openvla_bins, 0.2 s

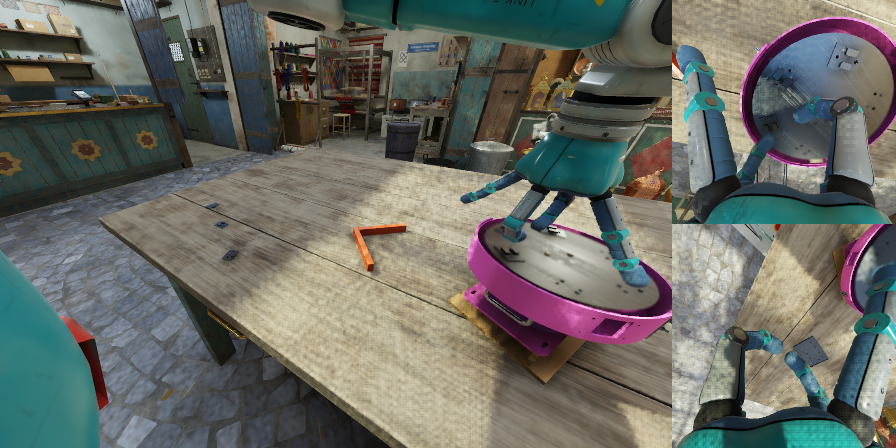R 362 27 23, 0 85 52, 69 -38 62, 8, tips 0 -11 111, 96 0 109, 0 11 111, -96 0 108. L 250 13 294, 2 81 59, 89 -28 36, 31, tips 0 22 111, 92 0 112, 0 -22 111, -95 0 110. Base. Head 38 32. Camera 313, 0 -85 -53

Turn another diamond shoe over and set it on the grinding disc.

128 128 128 128 128 128 15 128 128 128 128 128 128 128 128 128 128 128 128 127 127 128 128 128 128 62 128 128 128 128 128 128 128 128 128 128 128 128 128 128 128 128 128
